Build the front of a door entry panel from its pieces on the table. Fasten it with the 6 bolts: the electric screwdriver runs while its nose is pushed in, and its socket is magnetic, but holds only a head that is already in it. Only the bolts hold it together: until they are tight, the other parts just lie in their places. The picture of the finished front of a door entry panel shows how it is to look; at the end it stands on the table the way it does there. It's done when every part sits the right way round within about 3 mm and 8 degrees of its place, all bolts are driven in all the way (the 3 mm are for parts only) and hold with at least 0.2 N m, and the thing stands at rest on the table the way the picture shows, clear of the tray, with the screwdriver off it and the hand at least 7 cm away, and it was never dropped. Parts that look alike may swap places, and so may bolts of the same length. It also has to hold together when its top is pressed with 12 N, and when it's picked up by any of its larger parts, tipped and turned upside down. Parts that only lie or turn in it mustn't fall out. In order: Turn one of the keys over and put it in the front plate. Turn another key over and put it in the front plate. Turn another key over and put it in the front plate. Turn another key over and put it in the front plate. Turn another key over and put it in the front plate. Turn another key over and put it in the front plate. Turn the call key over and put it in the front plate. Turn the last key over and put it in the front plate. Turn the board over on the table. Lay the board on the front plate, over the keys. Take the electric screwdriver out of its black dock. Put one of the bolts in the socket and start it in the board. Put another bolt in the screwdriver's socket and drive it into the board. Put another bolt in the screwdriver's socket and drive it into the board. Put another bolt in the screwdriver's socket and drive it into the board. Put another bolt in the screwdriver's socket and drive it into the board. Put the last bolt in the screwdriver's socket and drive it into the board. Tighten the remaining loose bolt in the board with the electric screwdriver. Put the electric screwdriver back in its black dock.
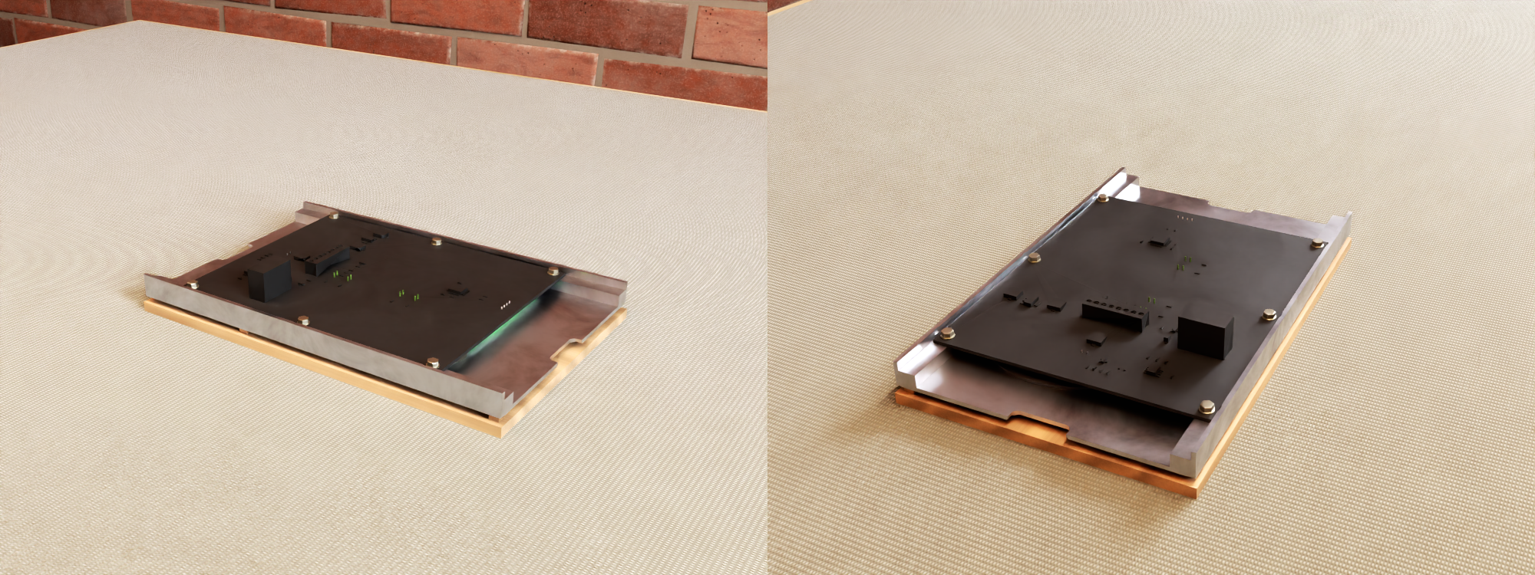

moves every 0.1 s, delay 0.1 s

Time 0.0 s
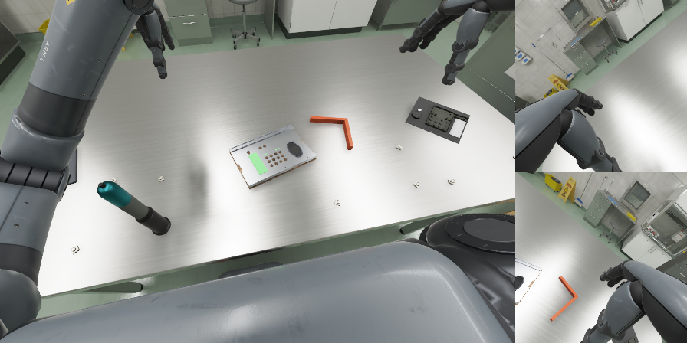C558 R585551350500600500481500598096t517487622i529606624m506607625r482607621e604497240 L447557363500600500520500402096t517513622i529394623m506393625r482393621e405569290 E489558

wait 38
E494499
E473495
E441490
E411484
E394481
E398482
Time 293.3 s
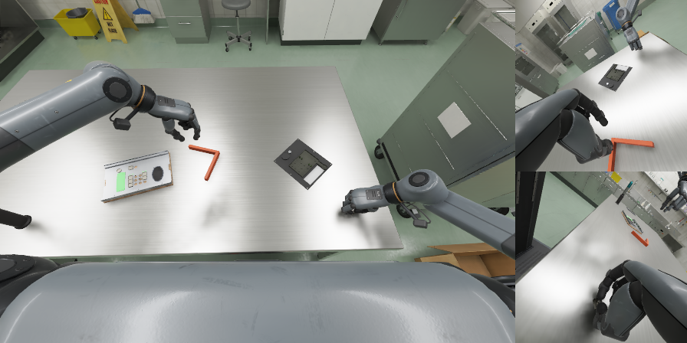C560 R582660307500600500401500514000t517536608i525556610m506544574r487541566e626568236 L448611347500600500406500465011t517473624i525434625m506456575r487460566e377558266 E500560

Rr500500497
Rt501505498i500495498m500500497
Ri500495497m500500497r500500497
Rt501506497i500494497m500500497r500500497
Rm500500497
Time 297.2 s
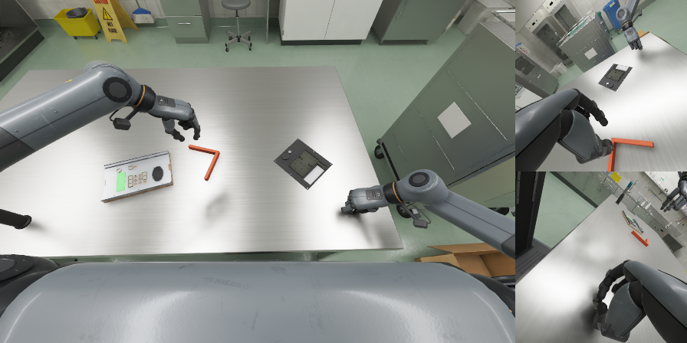C560 R581659306500600500401500514000t517536608i525556609m506545563r486543556e626567236 L448610347501600499407500464011t517473624i525434625m506456575r487460566e377558266 E500560

R494483501 L503500500497495499500
R489484502502499498500 L503501500496495498500
R486488503505497496500 L502501500496495497500
R485490503508495495500 L502502500495494497500
R484491502510493494500 L503503500495493497500
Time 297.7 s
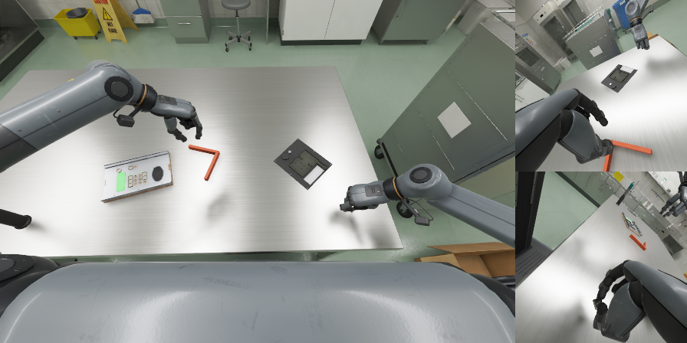C560 R577652307504600505401503511000t517536608i525556609m506545563r486543556e628560236 L449611347504600493410501456011t517473624i525434625m506456575r487460566e378559267 E500560

R483492502511492493500 L503503501495493497500
R483493502511491493500 L502503501494492497500
R482493502511490493500 L502504501494492497500
R481494502511490493500 L502504501494493496500
R480495502512489493500 L502503500494493496500
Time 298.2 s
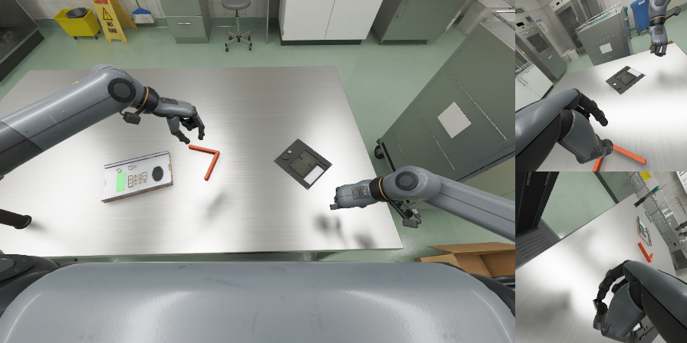C560 R568648309514595527401516496000t517536608i525556609m506545563r486543556e629556240 L451613347512598483417500444011t517473624i525434625m506456575r487460566e378561267 E500560

R480494503512488494500 L502503500494492496500
R479495503511488494500 L502503500494492496500
R477496504511487494500 L501503500494493495500
R476495505511486495500 L501503500494493495500
R477494504511486495500 L501503500494493496500
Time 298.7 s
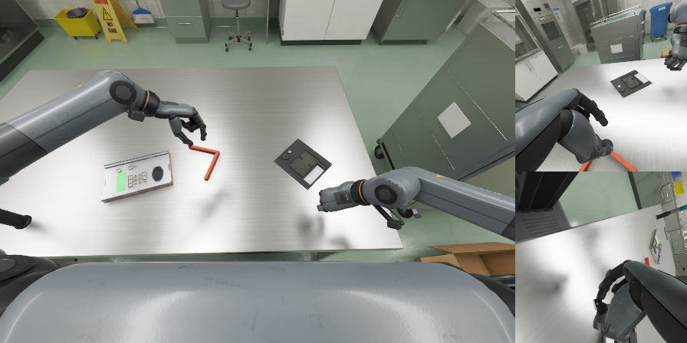C560 R556645312516585551407530479000t517536608i525556609m506545563r486543556e628560244 L452614347523594474426500433011t517473624i525434625m506456575r487460566e378563267 E500560

R476494504510486495500 L500503500494493496500
R476494505510486496500 L500504500494493495500
R476494505510485497500 L500503500494493495500
R476494505510485498500 L500503500494493495500
R476494505510485498500 L500502500494494495500
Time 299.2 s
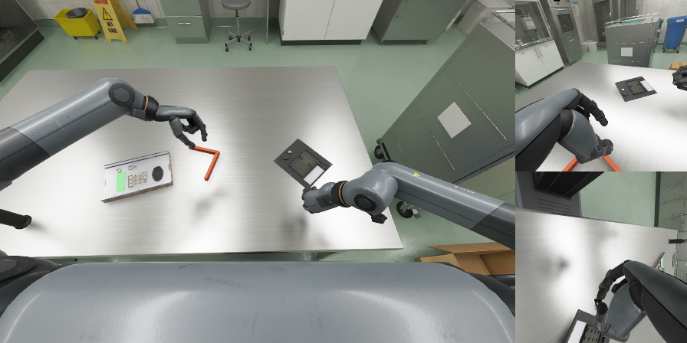C560 R543642315505572569418542462000t517536608i525556609m506545563r486543556e626568247 L453616346535588467436497424011t517473624i525434625m506456575r487460566e378564266 E500560

R477494504509485499500 L500502500494494495500
R477494505508485500500 L499502500494493495500
R477495506508485500500 L500503499494493495500
R477496506508486501500 L499503500494494495500
R478496506508487502500 L499503500494494495500
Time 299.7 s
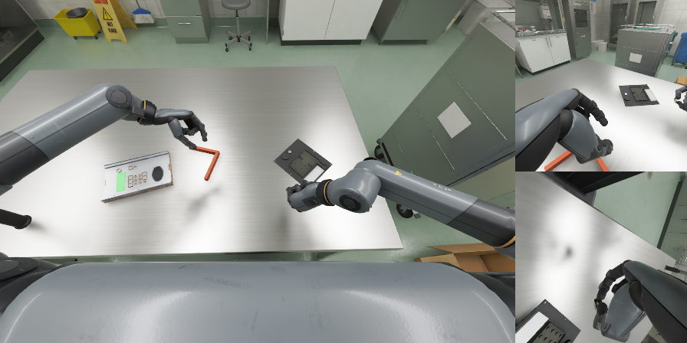C560 R528638318483558579432551447000t517536608i525556609m506545563r486543556e623575253 L453617346548579462446493416011t517473624i525434625m506456575r487460566e378566264 E500560

R478496507508487502500 L499502500494494495500
R479496507507487502500 L499502500494494495500
R479495507507487503500t502506497 L499502500493494495500
R479495507507487504500e495504513 L498503499493494495500
R479496506507488504500 L498503499493494495500
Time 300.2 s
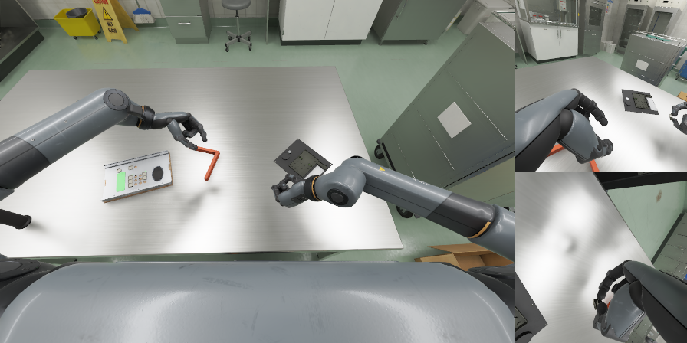C560 R516636322463547580442556440000t517536608i525556609m506545563r486543556e620579259 L453618346559570460454488412011t517473624i525434625m506456575r487460566e378567263 E500560

R479496506507488504500 L498502499494494494500
R480496506508489505500 L498501500494494494500
R481496507507489505500 L498501500493494495500
R482496506507490505500 L498501499493494495500
R482496505507490506500 L498502499494495495500
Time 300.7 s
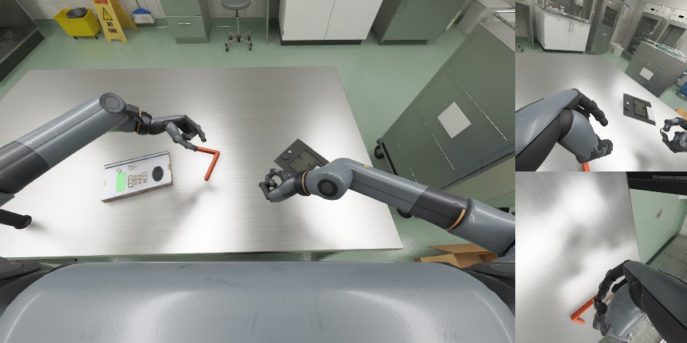C560 R505633325443533575451560436000t517536608i525556609m506545563r486543556e616584264 L453618346570558459463481409011t517473624i525434625m506456575r487460566e378569261 E500560

R483496505506491506500 L498502499494495495500e499500498
R483497505506492505500 L498501499494495495500
R483498505506492505500 L498501499494496495500
R484497505507492506500 L498502499495496496500
R484497506507492507500 L499501499495496496500
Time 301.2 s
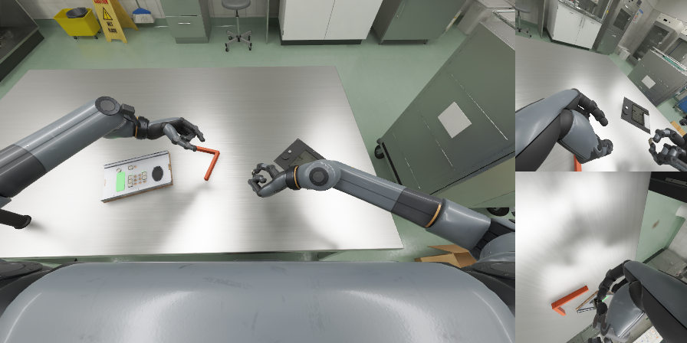C560 R495630328428518567455562436000t517536608i525556609m506545563r486543556e610592265 L452618345579547460469474409011t517473624i525434625m506456575r487460566e378569260 E500560

R484497506507492507500 L500500499495497496500
R483497506507492507500 L500501499496497497500
R482497507508493507500 L499501499497497498500
R481497507508493508500 L499501498497498498500
R482497506508493509500 L500500498497498497500
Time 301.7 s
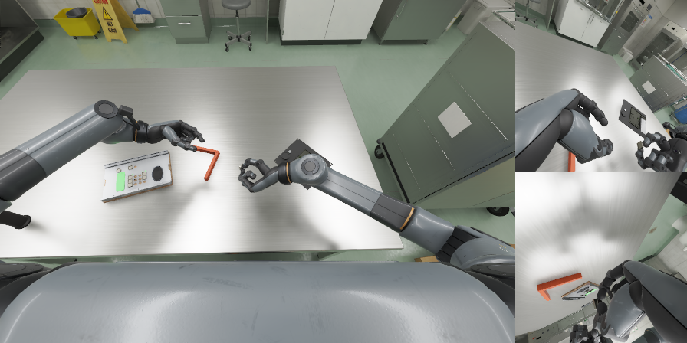C560 R485628331418499557456565438000t517536608i525556609m506545563r486543556e600602264 L452619345584539462473469409011t517473624i525434625m506456575r487460566e378570258 E500560

R483496507508493509500 L500500499497498497500
R483496507508493509500 L501501499497498498500
R482496507508494509500 L502502498
R482496507508495508500 L504502497
R484497506507496507500 L504501497
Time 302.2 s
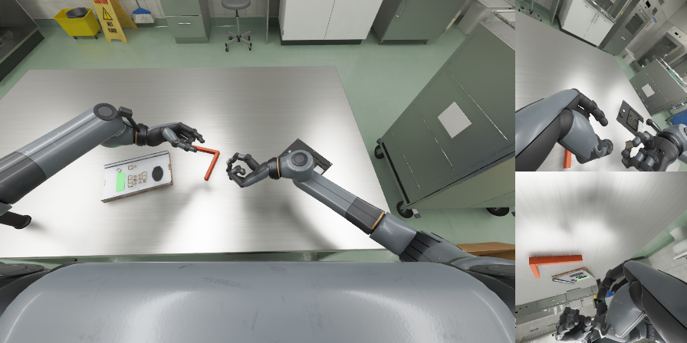C560 R475625334413477544452566441000t517536608i525556609m506545563r486543556e587610264 L452619344586534462474466410011t517473624i525434625m506456575r487460566e378570258 E500560

R486497505506497507500 L504501497
R487496505504498505500 L504502498
R486495506502499502500 L504501498
R486495506
R488496505500500500500 L501500500
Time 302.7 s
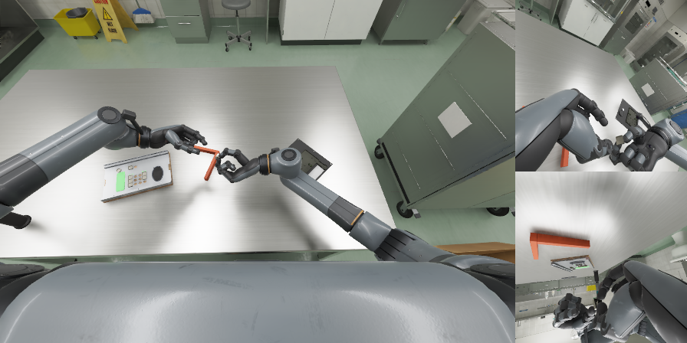C560 R466623337414466538449566444000t517536608i525556609m506545563r486543556e578612267 L455620343586534462474466410011t517473624i525434625m506456575r487460566e378570257 E500560

R492496502
L500500500
R500500500
hold
hold
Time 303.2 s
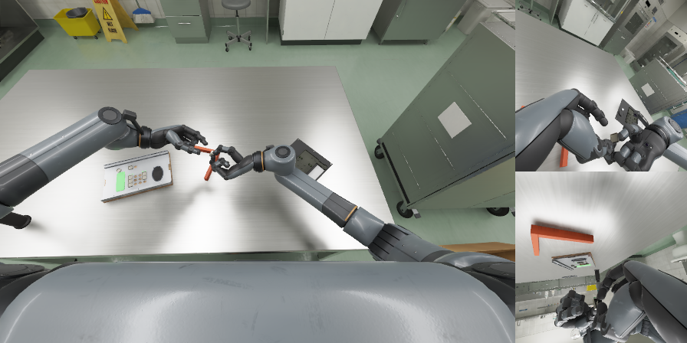C560 R464622338414466538449566444000t517536608i525556609m506545563r486543556e577612269 L455620343586534462474466410011t517473624i525434625m506456575r487460566e378570257 E500560

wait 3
L504501499
L509503497
L513505495
L514506494
L511504495
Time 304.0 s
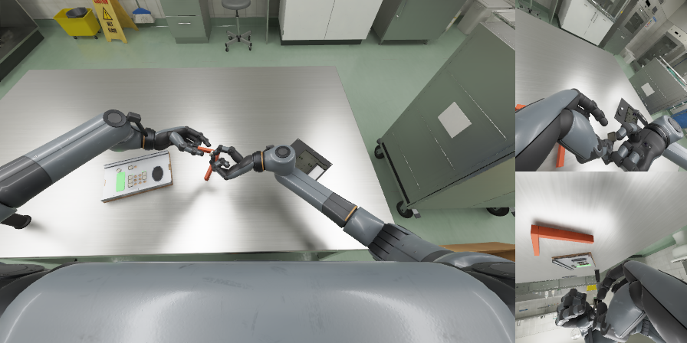C560 R464622338414466538449566444000t517536608i525556609m506545563r486543556e577612269 L459622341586534462474466410011t517473624i525434625m506456575r487460566e378572258 E500560

L507503497
L505502498
L504502498
hold
hold
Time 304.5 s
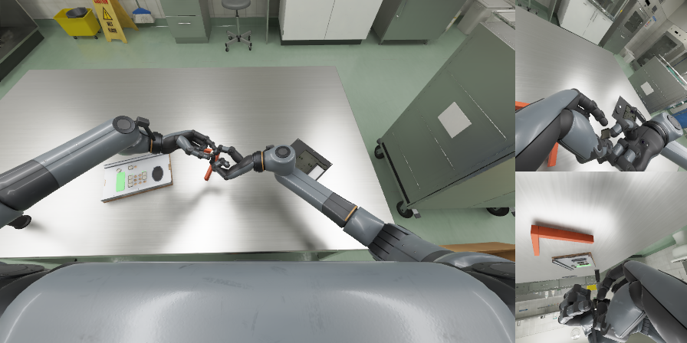C560 R464622338414466538449566444000t517536608i525556609m506545563r486543556e577612269 L462623340586534462474466410011t517473624i525434625m506456575r487460566e379572258 E500560

hold
L500500500
hold
Lt500497500i499505500
Lt500495500i499507500
Lt500495500i499507500
Lt500495500i499506499
Lt501499500
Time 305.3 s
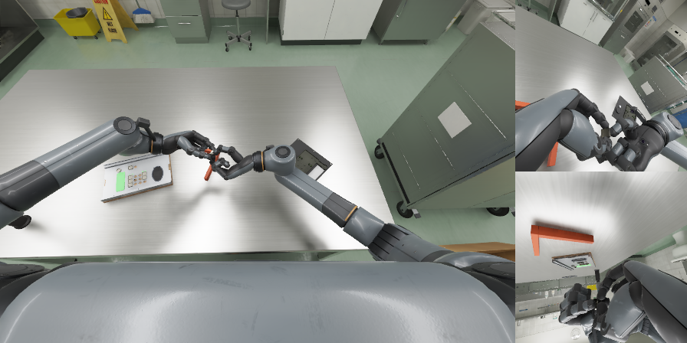C560 R464622338414466538449566444000t517536608i525556609m506545563r486543556e577612269 L462623340586534462474466410004t516469624i525440626m506456575r487460566e379572258 E500560

Lt501495498i500507497m500500498r500500498
Lm500500497r500500497
Lt501493498m500500497r500500497
Lm500500497r500500497
Lm500500497r500500497
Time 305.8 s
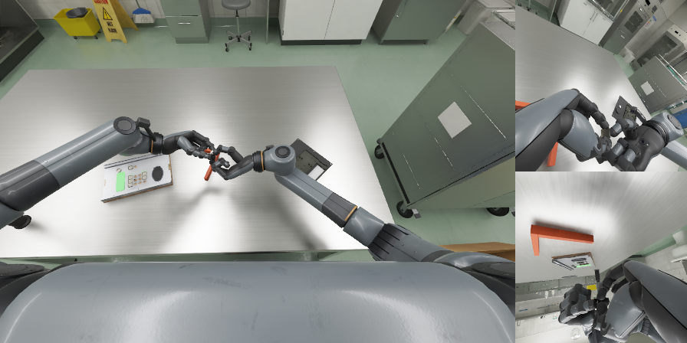C560 R464622338414466538449566444000t517536608i525556609m506545563r486543556e577612269 L462623340586534462474466410003t516469623i525442625m506456571r487460563e379572258 E500560

Lm500500497
Lm500500497r500499498
Li499507499
hold
hold
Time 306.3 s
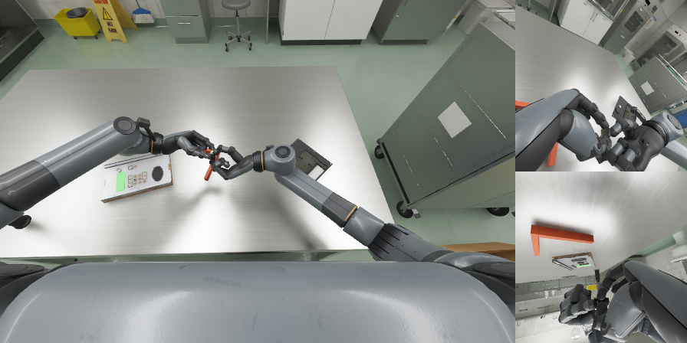C560 R464622338414466538449566444000t517536608i525556609m506545563r486543556e577612269 L462623340586534462474466410003t516468623i525441626m506456567r487459560e379572258 E500560

hold
hold
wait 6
R500500500500499500500
hold
hold
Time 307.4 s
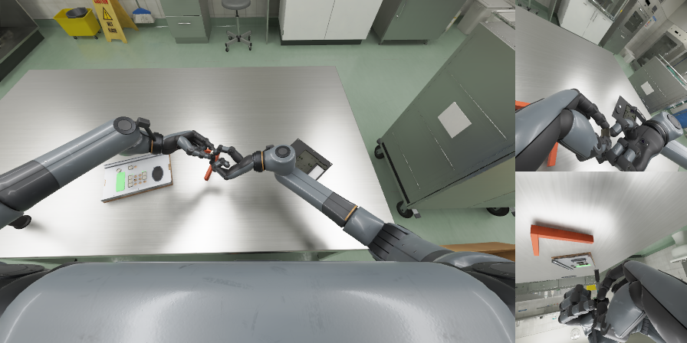C560 R464622338414466537450566444000t517536608i525556609m506545563r486543556e577612269 L462623340586534462474466410003t516468623i524442626m506456567r487459560e379572258 E500560

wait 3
Li499507497
Rt502505498
Rt501502499i500497499 Lt501494499
Rt500499500i500501500
hold
Rt500498500i500502500
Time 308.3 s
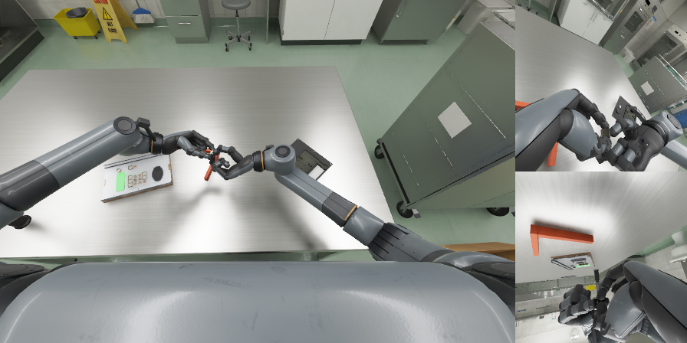C560 R464622338414466537450566444000t517536608i525556609m506545563r486543556e577612269 L462623340586534462474466410003t516469624i524442625m506456567r487459560e379572258 E500560

Rt500497500i500503500
Rt500496500i500505500m500499505r500499504
Rm500498507r500498506
Ri500502500m500499508r500498507
Rm500500506r500499505
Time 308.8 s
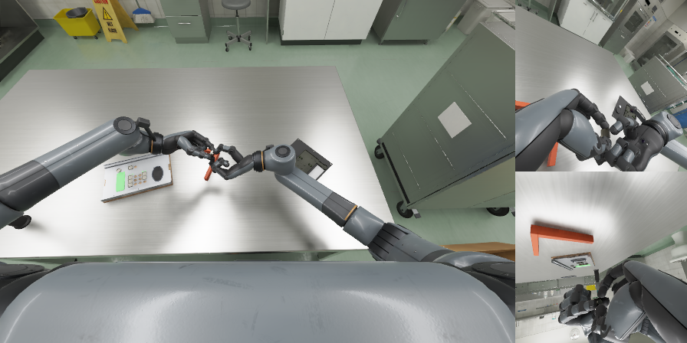C560 R464622338414466537450566444004t517532608i525561609m506543569r487541561e577612269 L462623340586534462474466410003t516469624i524442625m506456567r487459560e379572258 E500560

Rm500501504r500500504
R502500499m500501503
R505501497 L499499501
R508503496m500500501 L497498501
R511504496 L495498502
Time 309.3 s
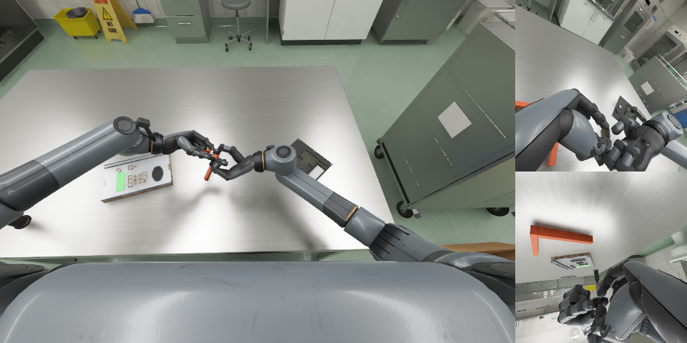C560 R466622337414466537450566444005t517531608i525561609m506544575r487541566e578612268 L462623340586534462474466410003t516469624i524442625m506456567r487459560e379572258 E500560

R515502494 L489501501503502501500t502494498
R520497491502500499500 L483504501507505502500e500500499
R524491491506500494500 L476508499511509504500
R526484493512500489500 L471512497516513507500t502494499
R527480495516500485500 L467515494519515508500
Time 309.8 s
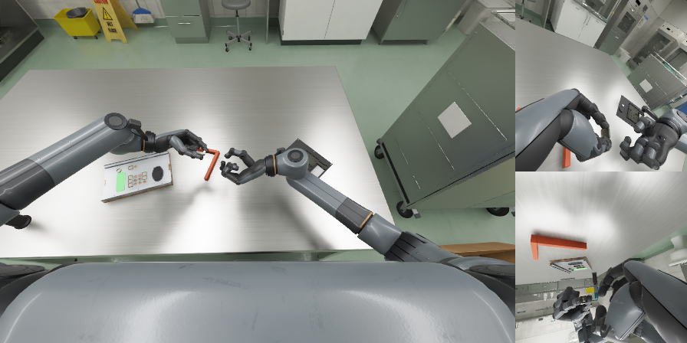C560 R476621333412469535454572449005t517531608i525561609m506544575r487541566e590608264 L452626340580544459467476409003t516469623i524442625m506456567r487459560e379573256 E500560

R528479496518499483500 L464516494521515509500
R529479496517498482500 L463516493521514511500
R530481497517497482500 L462516493521514512500
R531482499517496481500 L461516493521513513500e496494491
R531483500516495481500 L461516492520513514500
